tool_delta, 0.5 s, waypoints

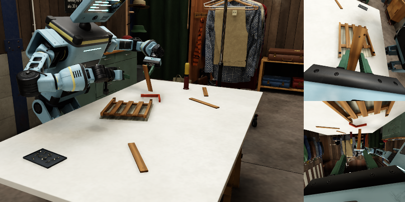R -150 336 1549, 45 26 85, -89 18 41, 52. L -25 373 1876, -34 58 -74, -93 -7 37, 29. Base. Camera 1328, 0 29 96, 100 -2 0

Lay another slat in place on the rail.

R500501502501499500500 L645500631501557524471 B500500500
